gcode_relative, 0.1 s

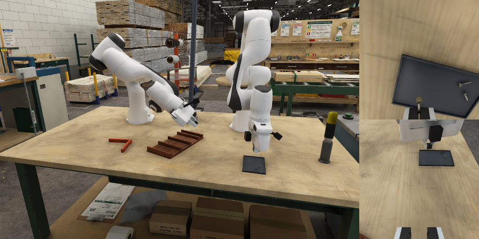R 456 122 152, 0 78 -63, 100 0 0, 18. L 494 409 61, 0 -3 -100, 97 24 -1, 2. Camera 1548 340 538, -92 -25 -31, -25 97 -2

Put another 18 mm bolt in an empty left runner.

T1 G91 G1 X0.0 Y0.1 Z0.0
T2 G91 G1 X-1.6 Y-9.2 Z2.2 A-1.4 B-0.7 C-7.3 S0.0
